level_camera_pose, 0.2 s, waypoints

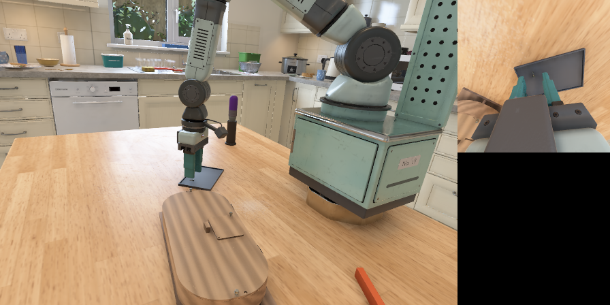R -81 333 734, 0 100 0, 33 0 94, 36. Camera 370, 2 35 94, 100 -7 0
R480583434500600500533500594036

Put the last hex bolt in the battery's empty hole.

R480584434500600500533500594036
